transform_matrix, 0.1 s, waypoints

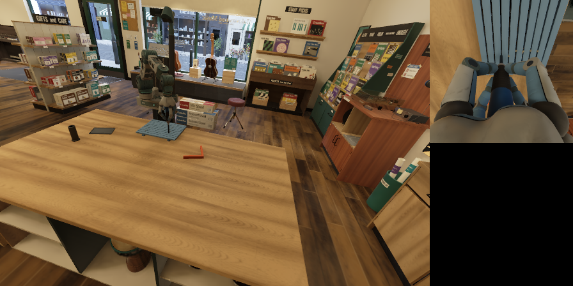R 475 385 155, -1 -1 -100, -72 70 0, 25, tips 0 -23 156, 23 0 155, 0 22 156, -21 0 156. Base. Camera 1581 959 695, -84 -16 -51, -24 96 10
matrix: -0.695 -0.719 -0.010 0.475 -0.719 0.695 -0.010 0.385 0.014 0.000 -1.000 0.155; gripper: 0.025; thumb: 0.000 -0.023 0.156; index: 0.023 0.000 0.155; middle: 0.000 0.022 0.156; ring: -0.021 0.000 0.156
base: 0.000 0.000 0.000

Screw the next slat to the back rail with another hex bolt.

matrix: -0.696 -0.718 -0.014 0.475 -0.718 0.696 -0.015 0.384 0.020 0.000 -1.000 0.152; gripper: 0.011; thumb: 0.000 -0.006 0.147; index: -0.005 -0.003 0.138; middle: -0.002 -0.001 0.143; ring: 0.006 -0.004 0.139
